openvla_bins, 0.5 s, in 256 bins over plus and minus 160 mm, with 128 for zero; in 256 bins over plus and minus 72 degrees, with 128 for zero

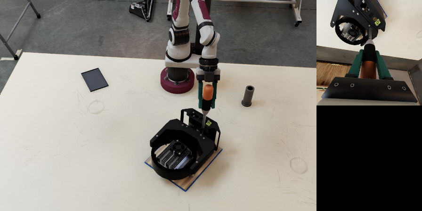R 178 -2 1340, 0 95 32, 100 0 1, 35. Camera 1267, 0 -68 -73

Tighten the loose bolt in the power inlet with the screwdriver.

145 110 142 130 130 128 1
